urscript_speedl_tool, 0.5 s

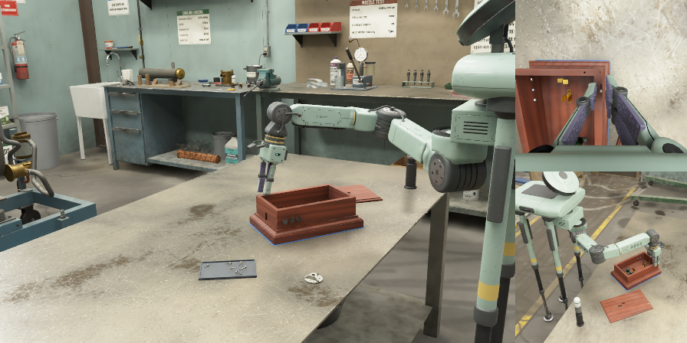R 11 480 1518, -20 98 -8, -38 0 92, 14. Base. Camera 1359, -1 27 96, 100 3 0

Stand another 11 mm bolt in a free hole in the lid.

speedl(in_tool([-0.011, -0.001, -0.003, 0.00, 0.93, 0.00]), a=5)
rq_move(225)
set_base([0.000, 0.000, 0.000])
